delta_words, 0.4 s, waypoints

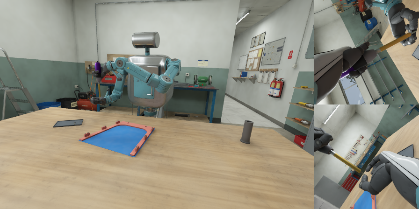R -365 209 910, 58 -19 -80, -81 0 -59, 6, tips 18 32 106, 18 62 108, 6 43 73. L -415 56 890, -81 36 -45, 48 -1 -88, 0, tips 65 -96 79, 21 -30 76, 5 -27 63. Base. Camera 353, 1 24 97, 100 -4 0

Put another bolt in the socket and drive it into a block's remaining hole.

R left 7 down 5 away 10 close 1t500499501i500500500m500500500 L right 35 up 12 near 13 ccw 4 open 1t500501501i501500491m500495495
